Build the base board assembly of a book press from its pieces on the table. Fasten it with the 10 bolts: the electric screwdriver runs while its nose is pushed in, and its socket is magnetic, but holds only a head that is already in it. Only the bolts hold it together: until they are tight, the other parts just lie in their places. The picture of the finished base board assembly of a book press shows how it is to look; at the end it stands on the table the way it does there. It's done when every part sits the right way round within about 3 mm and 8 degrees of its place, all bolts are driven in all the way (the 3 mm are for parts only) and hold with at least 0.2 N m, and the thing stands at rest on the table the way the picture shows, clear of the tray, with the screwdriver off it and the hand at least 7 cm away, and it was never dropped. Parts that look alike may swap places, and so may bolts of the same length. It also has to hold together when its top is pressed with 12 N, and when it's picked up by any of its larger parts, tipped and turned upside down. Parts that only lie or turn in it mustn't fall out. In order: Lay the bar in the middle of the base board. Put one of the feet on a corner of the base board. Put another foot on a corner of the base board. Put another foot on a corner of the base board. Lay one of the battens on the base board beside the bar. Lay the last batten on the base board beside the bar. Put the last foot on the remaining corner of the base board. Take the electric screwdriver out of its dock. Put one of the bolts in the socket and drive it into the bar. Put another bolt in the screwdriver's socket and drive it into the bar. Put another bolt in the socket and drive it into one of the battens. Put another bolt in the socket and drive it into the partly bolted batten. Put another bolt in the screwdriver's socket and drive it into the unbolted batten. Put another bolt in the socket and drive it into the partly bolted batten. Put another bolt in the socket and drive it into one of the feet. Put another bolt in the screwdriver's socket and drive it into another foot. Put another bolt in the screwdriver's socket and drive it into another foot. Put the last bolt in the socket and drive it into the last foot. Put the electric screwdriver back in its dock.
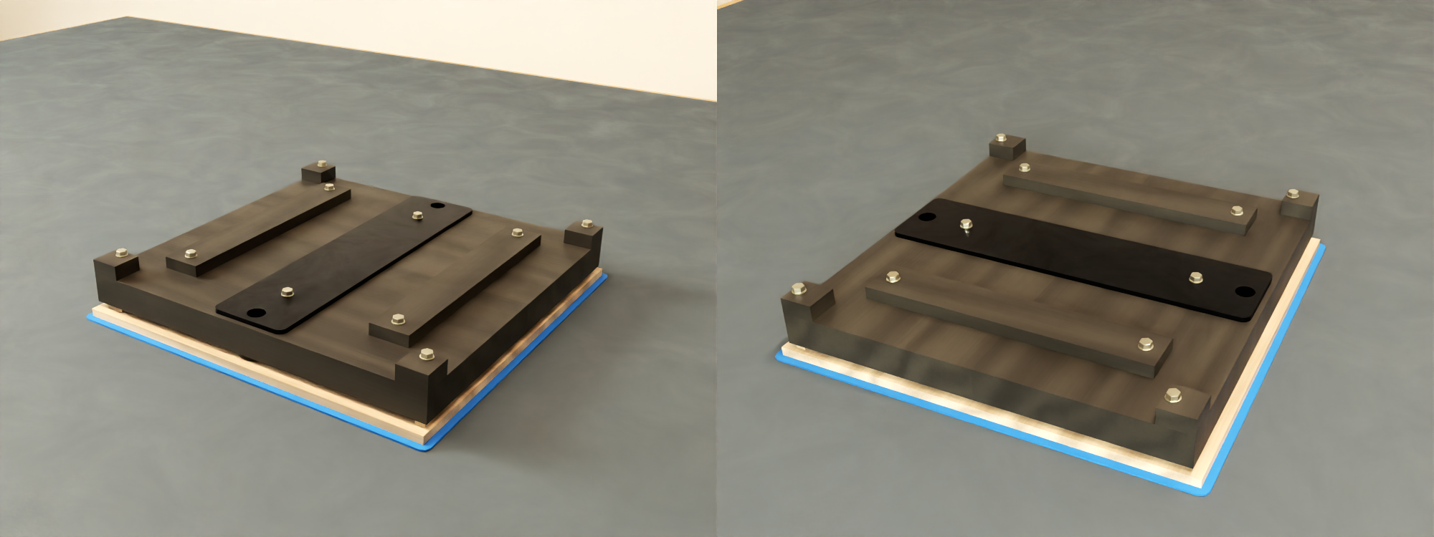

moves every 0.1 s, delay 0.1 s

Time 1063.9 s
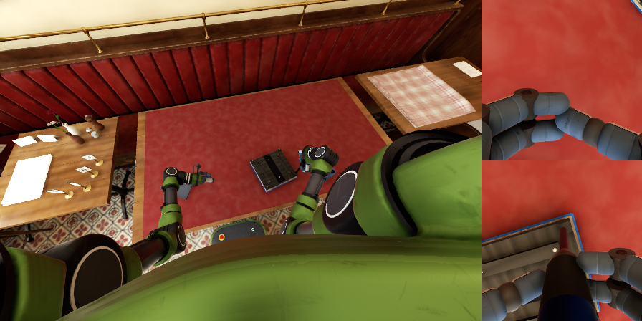C564 R589706343501600499524499403019t500482628i512519630m488518630e552656250 L457730332550577541584469455000t500504629i512497630m488496631e442655244

R500501498
R500502499
hold
R500501499
hold
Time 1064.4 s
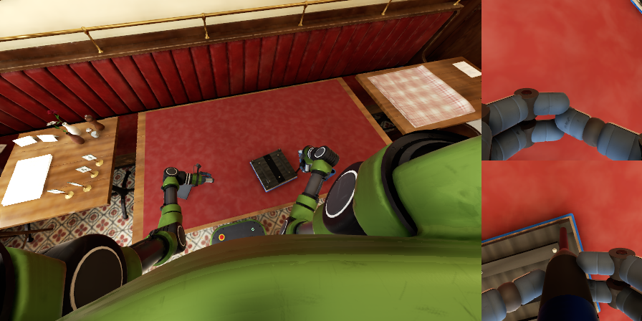C564 R589707343501600499524499403019t500482628i512519630m488518629e552656250 L457730332550576541584469455000t500504629i512497630m488496631e442655245

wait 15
Rt500515491i500488495m500489495
R500504499t500513493i500490496m500491496
R500507499t500511494i500491497m500492497
R500508499t500510495i500492497m500493497
R500508499t500509495
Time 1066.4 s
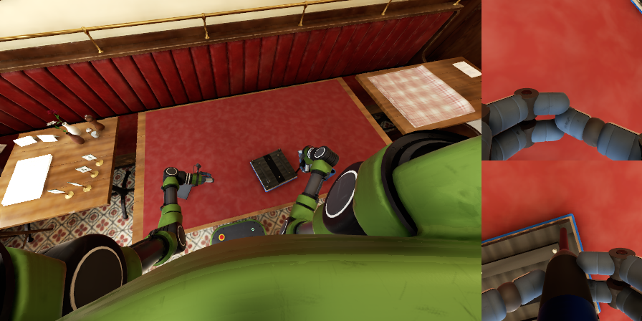C564 R589708343501600499524499403020t500482628i512519630m488518629e552656250 L457730332550576541584469455000t500504629i512497630m488496631e442655245

R500508499i500493497m500494497
R500509499t500509496m500494498
R500509498 L501500500
R500510498t500510495i500492498m500493498
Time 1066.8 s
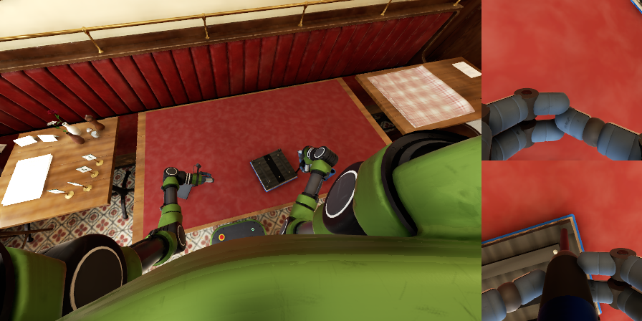C564 R589708344501600500524499403020t500482628i512519629m488518629e553656251 L458730332550576541584469455000t500504629i512497630m488496631e442655245

Rm500492498
R500511498i500491497
hold
hold
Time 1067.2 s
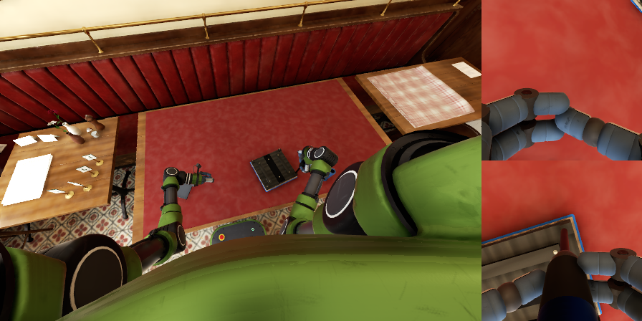C564 R589708344501600500524499403020t500482627i512519629m488518629e553656252 L458730332550576541584469455000t500504629i512497630m488496631e443655246

Rt500511494
Rm500492497
R500511498
Rt500512493i500489496m500490496
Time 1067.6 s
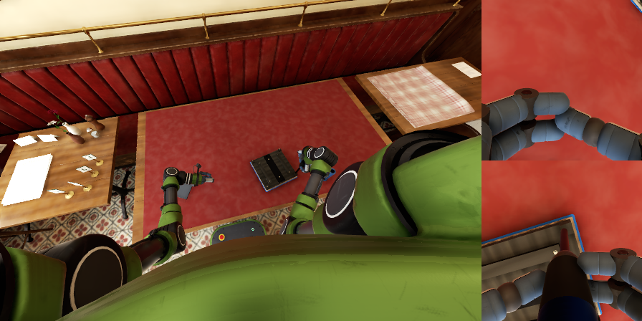C564 R589709344501600500524499403020t500482627i512519629m488518629e553656252 L458730332550576541584469455000t500504629i512497630m488496631e443655246

Rt500517489i500485494m500486494
Rt500518488m500485494
hold
Ri500484494
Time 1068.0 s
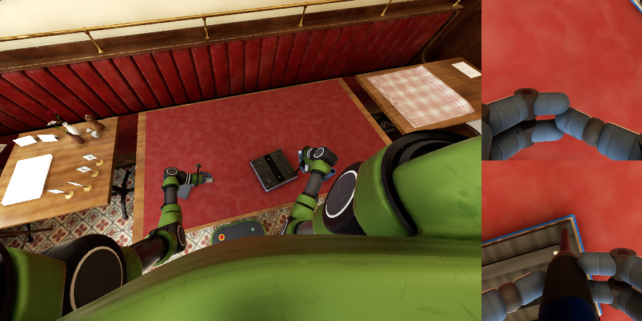C564 R589709344501600500524499403019t500483627i512519629m488518628e553656252 L458730332550576541584469455000t500504629i512497630m488496631e443655246

hold
R500510497
hold
hold
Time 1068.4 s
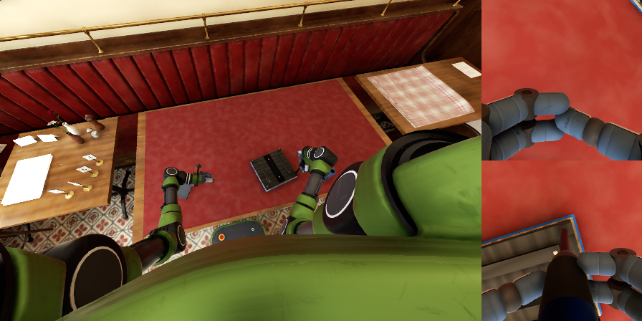C564 R589709344501600500524499403019t500483627i512519629m488518628e553656252 L458730332550576541584469455000t500504629i512497630m488496631e443655246

hold
R500510498
R500511498
hold
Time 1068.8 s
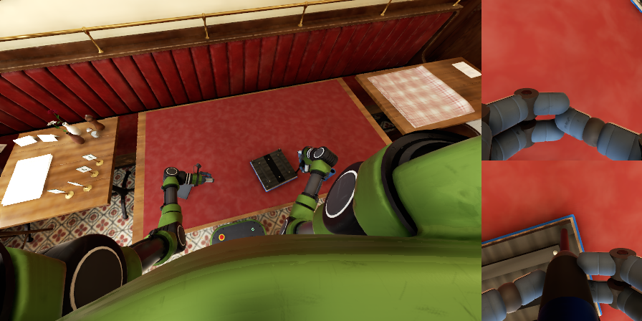C564 R589709344501600500524499403019t500483627i512519629m488518628e553656251 L458730332550576541584469455000t500504629i512497630m488496631e443655246

hold
hold
R500511498
hold
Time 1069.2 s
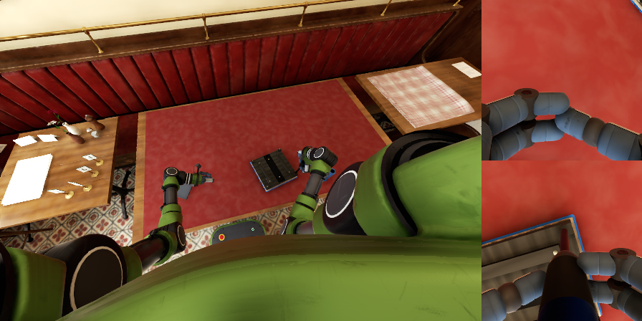C564 R589709344501600500524499403019t500483627i512519629m488518628e553656251 L458730332550576541584469455000t500504629i512497630m488496631e443655246

hold
R500511498
hold
hold
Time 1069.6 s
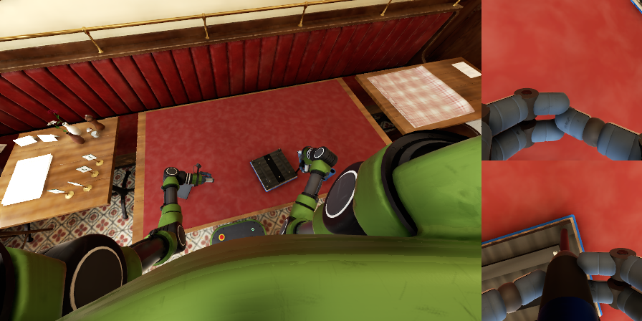C564 R589709344501600500524499403019t500483627i512519629m488518628e553656252 L458730332550576541584469455000t500504629i512497630m488496631e443655246

R500511498
hold
hold
R500511497
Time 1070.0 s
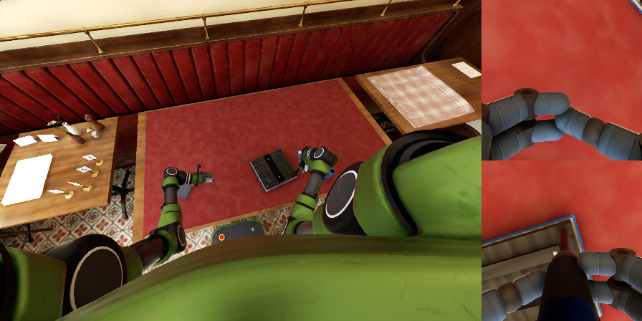C564 R589709344501600500524499403019t500483627i512519629m488518628e553656252 L458730332550576541584469455000t500504629i512497630m488496631e443655246

hold
hold
R500511498
R500512498
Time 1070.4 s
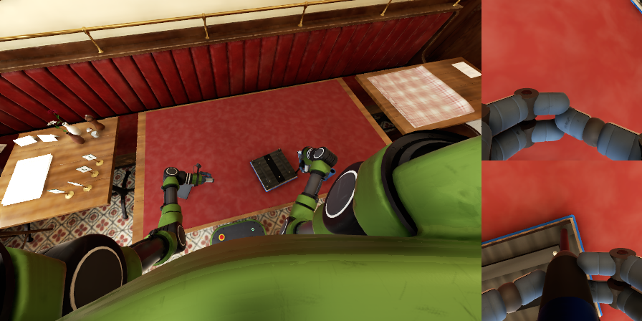C564 R589710344501600500524499403019t500483627i512519629m488518628e553656251 L458730332550576541584469455000t500504629i512497630m488496631e443655246

hold
hold
hold
hold
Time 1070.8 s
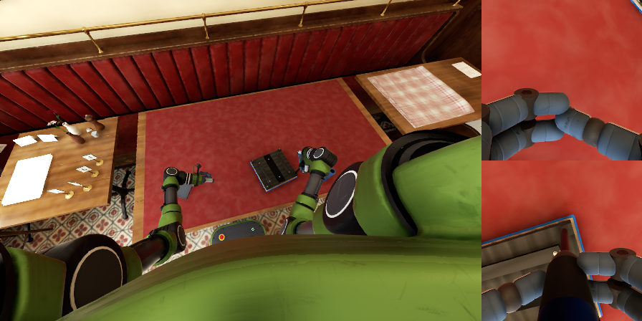C564 R589710344501600500524499403019t500483627i512519629m488518628e553656252 L458730332550576541584469455000t500504629i512497630m488496631e443655246

hold
hold
hold
hold
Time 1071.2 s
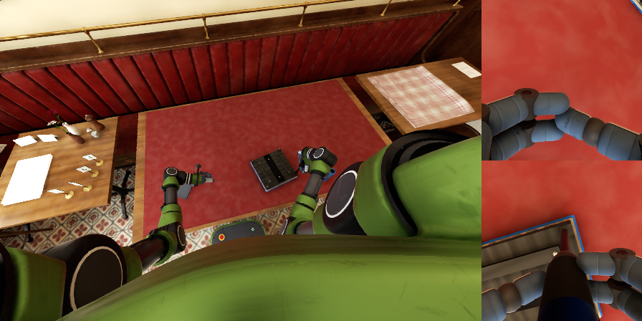C564 R589710344501600500525499403019t500483627i512519629m488518628e553656252 L458730332550576541584469455000t500504629i512497630m488496631e443655246

R500511498500501501500
hold
hold
R500511498
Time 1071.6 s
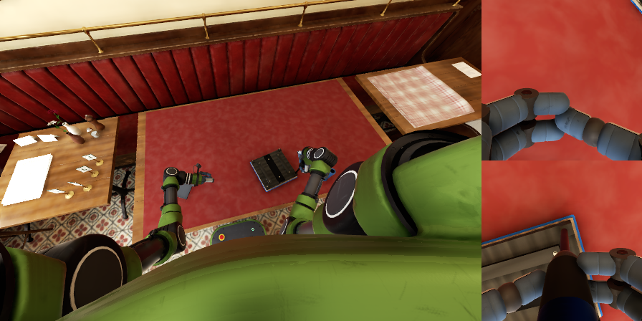C564 R589710344501600500524500403019t500483627i512519629m488518628e553656252 L458730332550576541584469455000t500504629i512497630m488496631e443655246

hold
hold
hold
hold
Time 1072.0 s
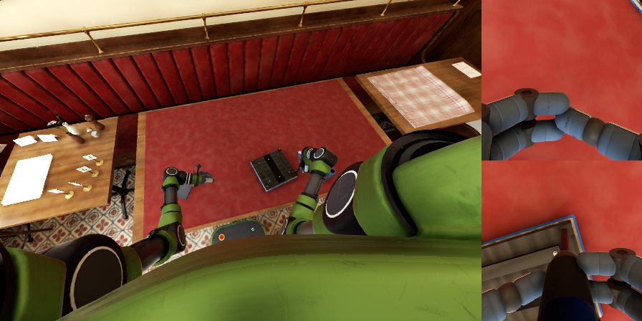C564 R589710344501600500524500403019t500483627i512519629m488518628e553656252 L458730332550576541584469455000t500504629i512497630m488496631e443655246

hold
hold
R500508498
R500504498
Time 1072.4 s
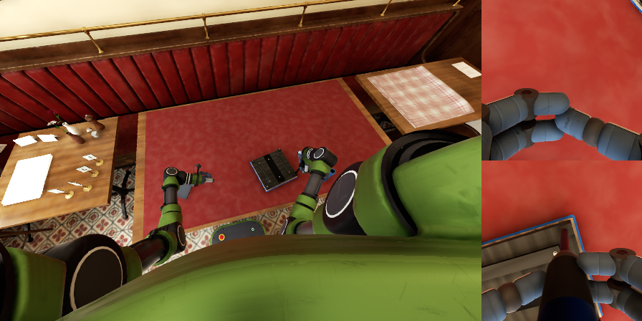C564 R589710344501600500524500403019t500483627i512519629m488518628e553656252 L458730332550576541584469455000t500504629i512497630m488496631e443655246

R500500498
R500496498
R500492498
R500488498i500485493
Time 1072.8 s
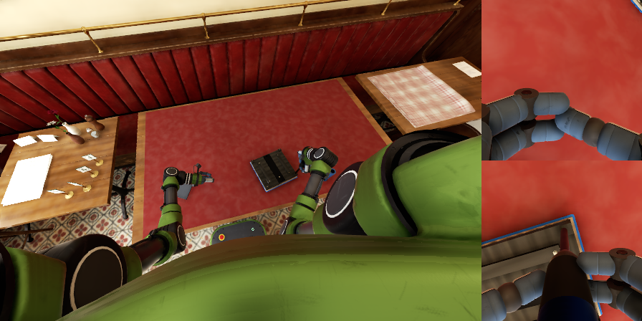C564 R589709344501600500524499403019t500483627i512519629m488518629e552656250 L458730332550576541584469455000t500504629i512497630m488496631e442655245

R500483498
R500475499t500517489i500486493m500487493
R499472499
R499473499
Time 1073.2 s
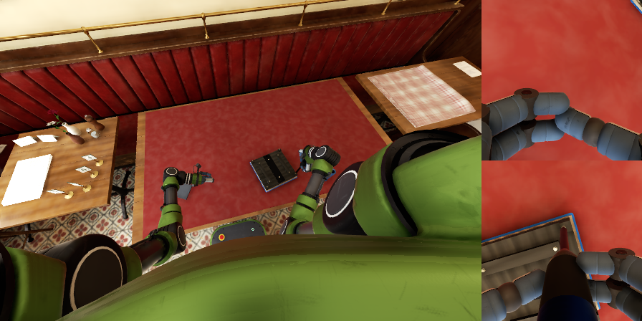C564 R589704343501600500524500403019t500483627i512519630m488517629e552656250 L457730332550577541584469455000t500504629i512497630m488496631e442655244

R500479499t500516490i500487494m500488494
hold
hold
hold
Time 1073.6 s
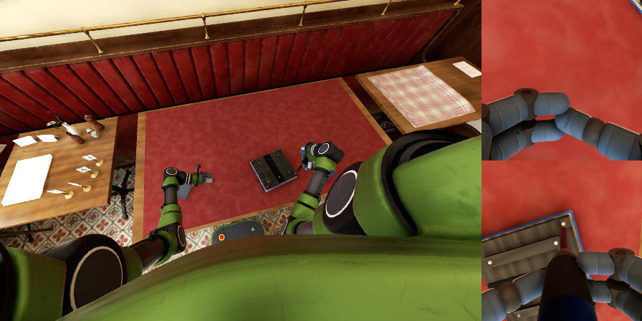C564 R589698343501600500524500403019t500482627i512519630m488517629e552656251 L458730332550577541584469455000t500504629i512497630m488496631e442655245

hold
hold
hold
hold
hold
hold
hold
hold
hold
hold
hold
hold
hold
hold
hold
hold
Rt500515491
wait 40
R500497499
R505490499500502500500
R512482498500505500500
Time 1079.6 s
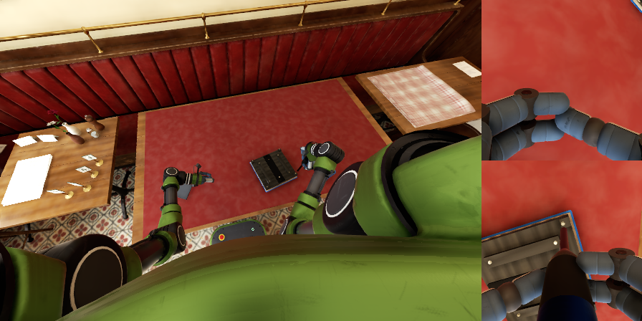C564 R589698343501600500524500403019t500482627i512519630m488517629e552656251 L457730332550577541584469455000t500504629i512497630m488496631e442655245

R528478497500510500500
R543479495500514500500
R556481494501517499500
R562484493501519499500
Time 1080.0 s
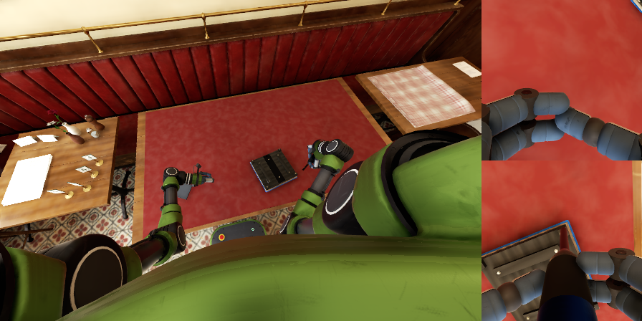C564 R597692343500600500514500401019t500482627i512519630m488517629e554656254 L458730332550576541584469455000t500504629i512497630m488496631e442655245

R565485493501520499500m500488493
R565486493500521499500
R565486493500520499500
R563486493500520499500
